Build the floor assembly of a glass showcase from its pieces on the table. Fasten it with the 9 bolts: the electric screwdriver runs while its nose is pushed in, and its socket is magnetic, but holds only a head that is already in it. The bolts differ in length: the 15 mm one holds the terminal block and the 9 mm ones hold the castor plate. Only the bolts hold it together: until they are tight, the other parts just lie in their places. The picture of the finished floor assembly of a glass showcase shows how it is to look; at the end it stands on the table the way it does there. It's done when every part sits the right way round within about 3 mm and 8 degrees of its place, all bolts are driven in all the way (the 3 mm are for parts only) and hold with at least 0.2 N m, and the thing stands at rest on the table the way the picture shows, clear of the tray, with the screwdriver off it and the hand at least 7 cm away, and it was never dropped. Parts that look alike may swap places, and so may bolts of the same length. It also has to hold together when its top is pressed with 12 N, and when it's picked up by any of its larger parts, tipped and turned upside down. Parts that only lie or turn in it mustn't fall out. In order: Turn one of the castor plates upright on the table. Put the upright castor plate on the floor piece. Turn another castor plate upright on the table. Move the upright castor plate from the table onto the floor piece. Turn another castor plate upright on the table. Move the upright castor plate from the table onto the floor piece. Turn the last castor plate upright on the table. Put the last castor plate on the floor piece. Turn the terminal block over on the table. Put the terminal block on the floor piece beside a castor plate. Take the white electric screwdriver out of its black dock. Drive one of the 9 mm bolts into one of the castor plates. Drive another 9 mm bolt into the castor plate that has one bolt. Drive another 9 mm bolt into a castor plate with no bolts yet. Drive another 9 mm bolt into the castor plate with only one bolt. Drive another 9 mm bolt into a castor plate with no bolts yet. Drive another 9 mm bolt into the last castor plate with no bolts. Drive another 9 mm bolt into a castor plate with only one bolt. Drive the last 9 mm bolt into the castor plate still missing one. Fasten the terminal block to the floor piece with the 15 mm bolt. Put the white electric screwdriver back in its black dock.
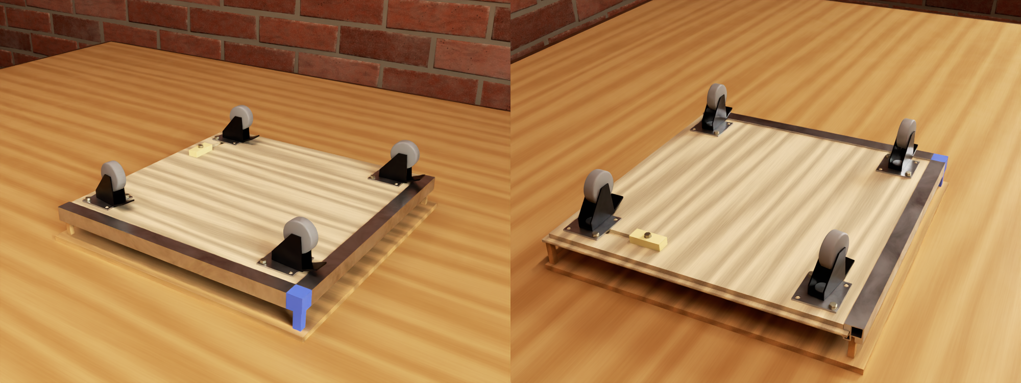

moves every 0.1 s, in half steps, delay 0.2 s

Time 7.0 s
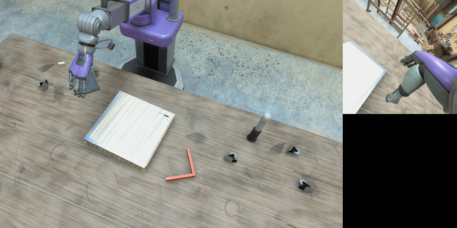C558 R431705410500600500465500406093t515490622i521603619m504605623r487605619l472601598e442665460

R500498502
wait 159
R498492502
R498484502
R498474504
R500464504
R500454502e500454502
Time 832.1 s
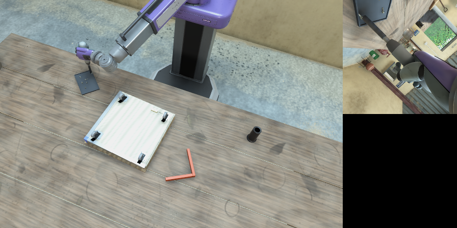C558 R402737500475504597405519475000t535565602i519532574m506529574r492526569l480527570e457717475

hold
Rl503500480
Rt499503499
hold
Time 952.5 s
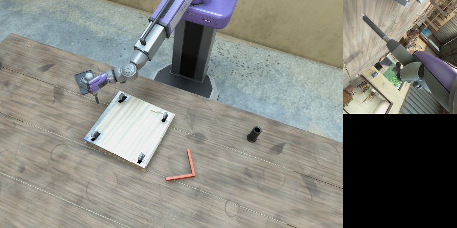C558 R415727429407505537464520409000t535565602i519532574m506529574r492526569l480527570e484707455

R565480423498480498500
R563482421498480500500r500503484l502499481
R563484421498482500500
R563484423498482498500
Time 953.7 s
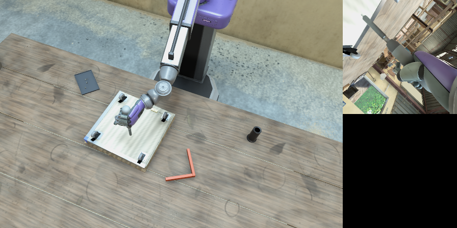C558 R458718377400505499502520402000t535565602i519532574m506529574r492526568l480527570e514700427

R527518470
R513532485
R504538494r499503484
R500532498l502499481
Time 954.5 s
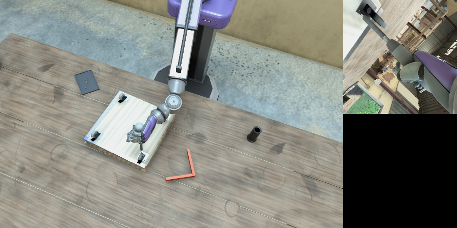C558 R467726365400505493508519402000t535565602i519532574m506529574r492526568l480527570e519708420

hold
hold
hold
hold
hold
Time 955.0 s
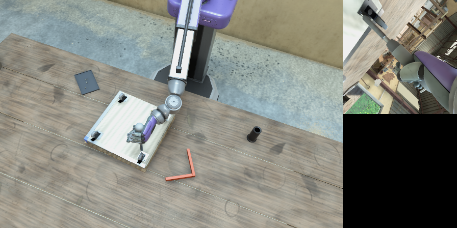C558 R467726365400505493508519402000t535565602i519532574m506529574r492526568l480527570e519708420

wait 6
Rl503500481
hold
hold
hold
hold
Rt498502499
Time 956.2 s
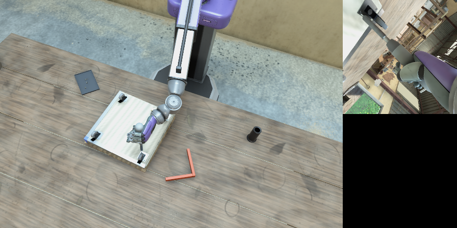C558 R467726365400505493508519402000t535565602i519532574m506529574r492526568l480527570e519708420

Rl502500481
hold
hold
hold
hold
Rt499502499
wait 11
R498500500l502499481
R498504496
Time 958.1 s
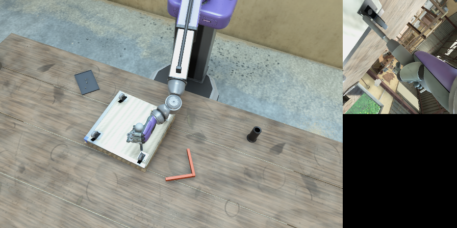C558 R467726365400505493508519402000t535565602i519532574m506529574r492526568l480527570e519708420

R498504498
R498502500r500503484
Rl502500481
R498498502
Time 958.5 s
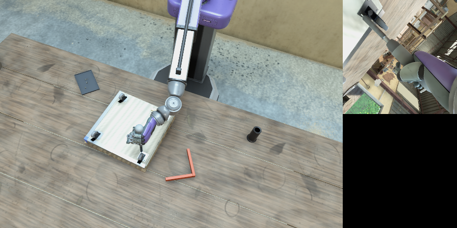C558 R467728365400505493508519402000t535565602i519532574m506529574r492526568l480527570e518709419

hold
Rl503500481
R500498504
R498498504
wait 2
Rl502499481
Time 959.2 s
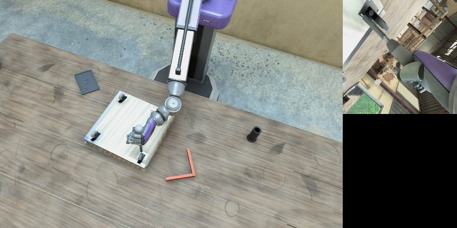C558 R467728365400505493508519402000t535565602i519532574m506529574r492526568l481527570e518710419

R502498504
hold
Rr499503484
hold
R500498502
hold
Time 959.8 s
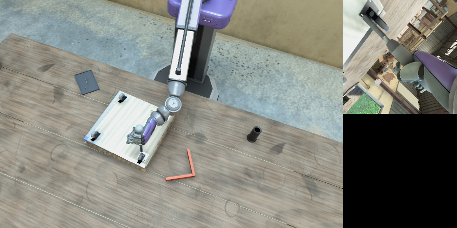C558 R467728365400505493508519402000t535565602i519532574m506529574r492526568l480527570e518710419

R500496504
R498496504
R498496500
hold
R500498504
hold
R498498504
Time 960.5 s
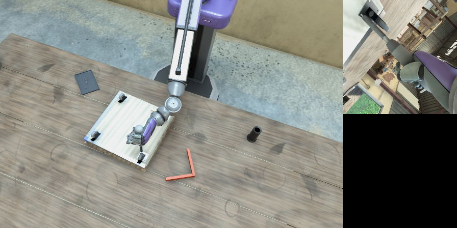C558 R467728365400505493508519402000t535565602i519532574m506529574r492526568l480527570e518710419

Rl503500481
R498498504
hold
hold
hold
Rl502500481
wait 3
R500498502
R502498500502498500500
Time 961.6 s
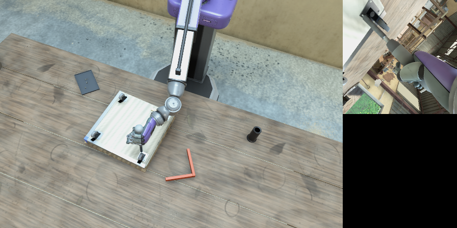C558 R467729365400505493508518402000t535565602i519532574m506529574r492526568l480527570e518710419

R502500500
R500504502502500500500
R500506504
R498504504
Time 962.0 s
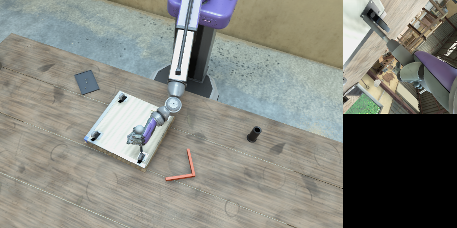C558 R467729365400505492509519402000t535565602i519532574m506529574r492526568l480527570e518711419

R498506502500500500500
R498508502
R498508502
Rt499501499
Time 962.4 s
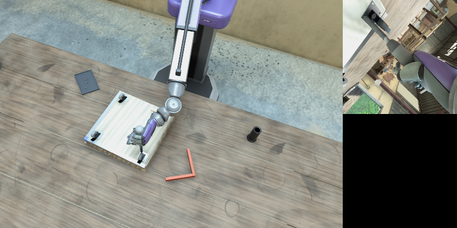C558 R467730365400505493508519402000t535565602i519532574m506529574r491526568l480527570e518712419

R498506502l502499481
R498506504r500503484
hold
R498506502
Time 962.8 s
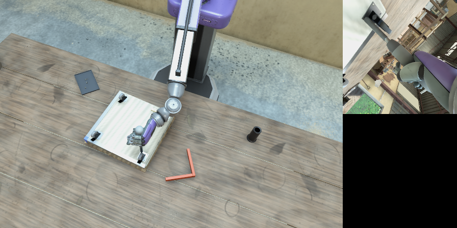C558 R467731365400506492509519402000t535565601i519532574m506529574r491526568l480527570e518712419

Rt499502500l503500481
R500506500
R502504500
R502506502
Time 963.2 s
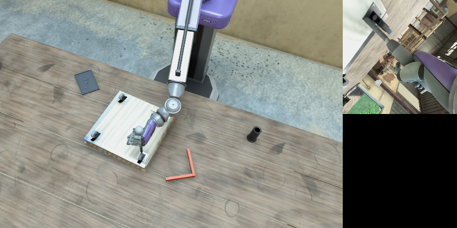C558 R467731365400506492509519402000t535565602i519532574m506529574r491526569l480527570e518712419

hold
R500506502t499502498
hold
R500508502
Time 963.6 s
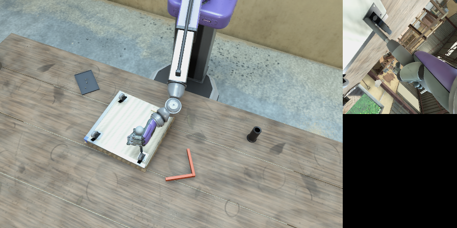C558 R467731365400506492509519402000t535565602i519532574m506529574r491526569l480527570e518712419

hold
Rt499501500r501503484
Rt499500500
hold
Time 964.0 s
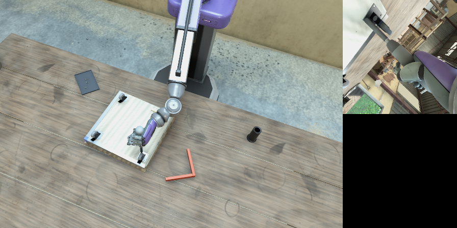C558 R467731365400506492509519402000t535566601i519532574m506529574r491526569l480527570e518712419

R498508502t499500500
hold
hold
Rr500503484
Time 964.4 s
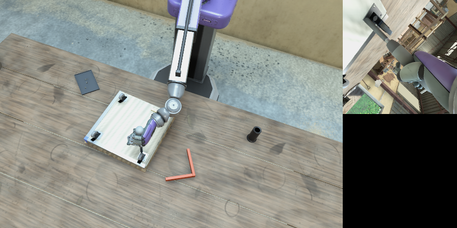C558 R467731365400506493508519402000t535565602i519532574m506529574r492526569l480527570e518712419

hold
hold
hold
hold
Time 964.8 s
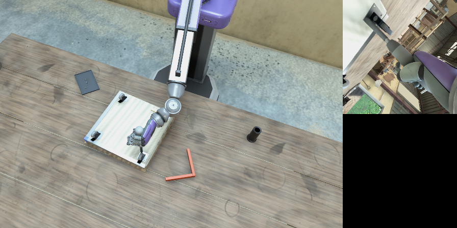C558 R467732365400506493508519402000t535565602i519532574m506529574r492526569l480527570e518712419

hold
hold
hold
hold
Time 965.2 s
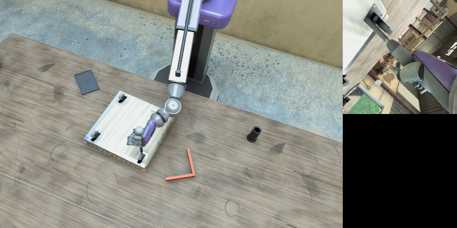C558 R467732365400506493508519402000t535565602i519532574m506529574r492526569l480527570e518712419

hold
hold
Rl503500481
hold
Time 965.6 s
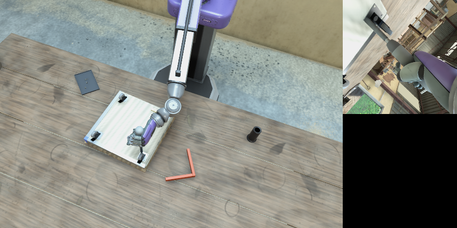C558 R467732365400506492508519402000t535565602i519532574m506529574r492526569l480527570e518712419

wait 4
R500500502
R500492502
R500490502
R498490504
R498488504
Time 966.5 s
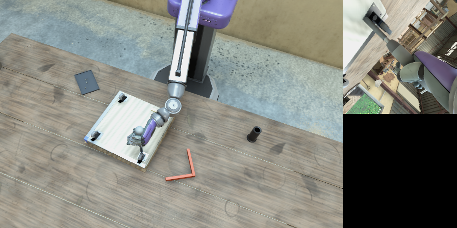C558 R467731365400505493508519402000t535565602i519532574m506529574r492526569l480527570e518712419

R498486506
R499484506
R499480506r499502483
R498482506
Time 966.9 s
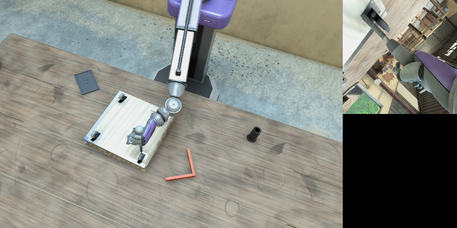C558 R467729365400504492508520402000t535565602i519532574m506529574r492526569l481527570e518710419

R498490506
hold
hold
hold
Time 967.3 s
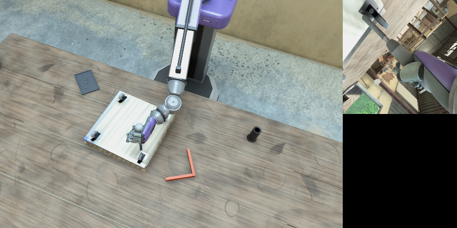C558 R467727366400504492508520402000t535565602i519532574m506529574r492526568l480527570e518708420

hold
hold
hold
hold
hold
hold
hold
Rr499503484
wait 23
Rr500503484
hold
R498488504
R498478506
R495462510
R493450515
R484452529500506498500
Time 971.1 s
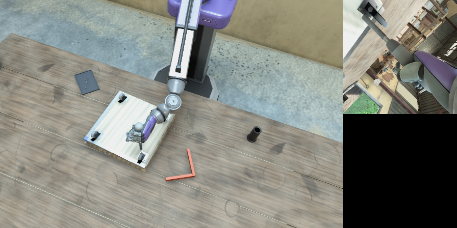C558 R467724366400504492508520402000t535565602i519532574m506529574r492526568l480527570e518705421

R472464544498514498500
R455482560498520498500
R442494569498524498500r499503484l502499481
R439504577498526496500
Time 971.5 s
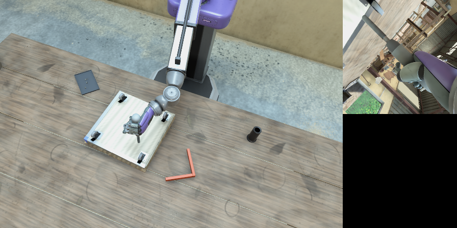C558 R462716373400505499502519402000t535565602i519532574m506529574r492526568l480527570e515699426

R443508581498528496500
R441508583500530498500
R441510581500530498500
R441510579500530498500
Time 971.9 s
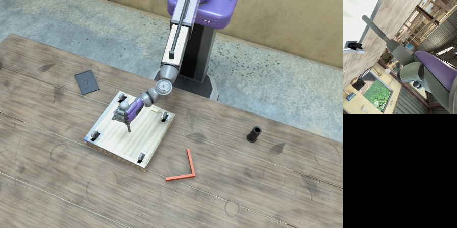C558 R450717390402506518484518403000t535565602i519532574m506529574r492526568l480527570e508700433

R441512581498530498500
R439512583498532498500
R438510587500532498500
R441512583500532498500
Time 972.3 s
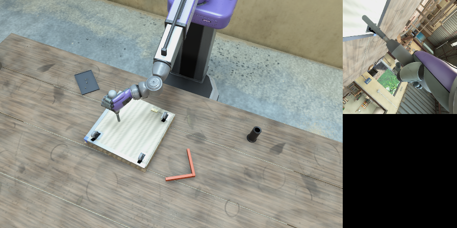C558 R437720408408507538464518409000t535565602i519532574m506529574r492526568l480527570e499702438

R443518581500534498500
R445520578500534498500
R447518580500534500500l503500481
R449516582498534500500
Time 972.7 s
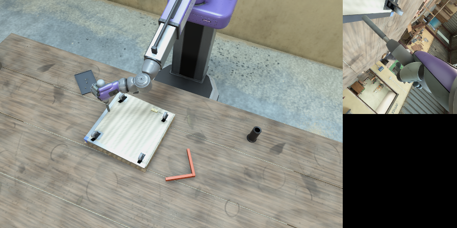C558 R425724427419507559443519420000t535565602i519532574m506529574r492526568l480527570e489705442

R453516584498536500500
R453516584500536500500
R449518582502536500500
R447520580500536500500
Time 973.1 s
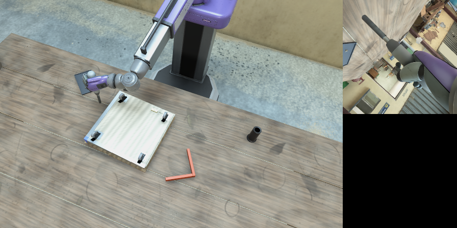C558 R415727445437507577425518437000t535565602i519532574m506529574r492526568l481527570e477709445

R451520578500536500500
R454520574500534500500l502499481
R456520571502532500500
R465518557502526500500
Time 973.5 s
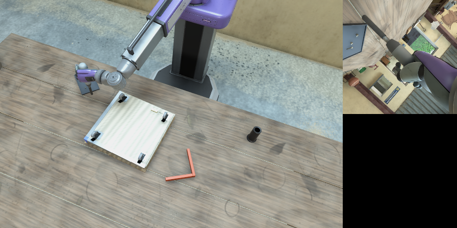C558 R405732462458505591411519458000t535565602i519532574m506529574r492526568l481527570e462713449

R477514540500520502500
R488508521
R497500508498504500500
hold
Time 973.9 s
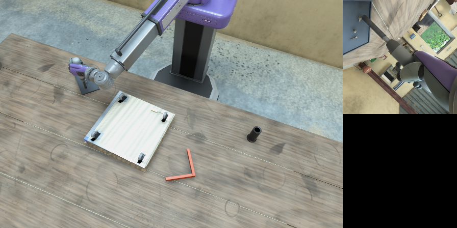C558 R399736473475504597405518474000t535565602i519532574m506529574r492526568l480527570e452717450

hold
R500498500
hold
hold
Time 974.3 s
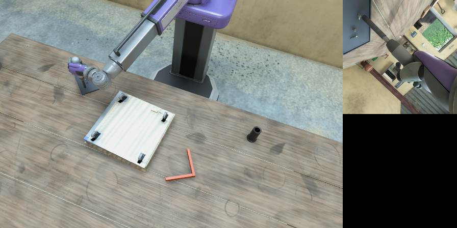C558 R399736473476504597405518475000t535565602i519532574m506529574r492526568l480527570e452717450

hold
hold
hold
Rl503500481
hold
hold
hold
hold
hold
Rl502499481
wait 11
Rr499503485
hold
Rl503500481
hold
hold
hold
Rr500503485
hold
Rl502499481
R500500504
R499504510500500498500
R497506512
R497506508
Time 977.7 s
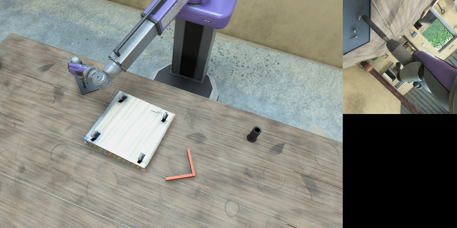C558 R399736473476504597405518475000t535565602i519532574m506529574r492526569l480527570e452718451

R500506502
hold
R500500502
R500500504r499503485
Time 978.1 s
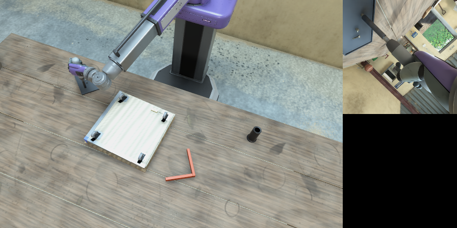C558 R398738474476503597405519475000t535565602i519532574m506529574r492526569l480527570e452719451

R497500508
R493500517
R488498525
R486498529
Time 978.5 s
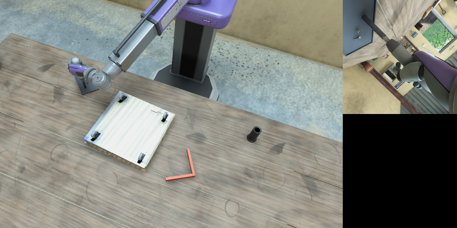C558 R398739475476503597405519475000t535565602i519532574m506529574r492526569l480527570e451719453

R485498531
R487498531l503500481
R488498529500502500500
R488498529
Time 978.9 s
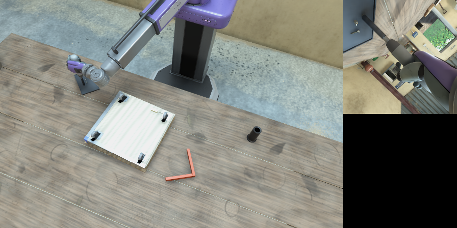C558 R395739481476504597405519475000t535565602i519532574m506529574r492526569l480527570e448719458

R487496531
R487496531
R486496527l502499481
R486498527
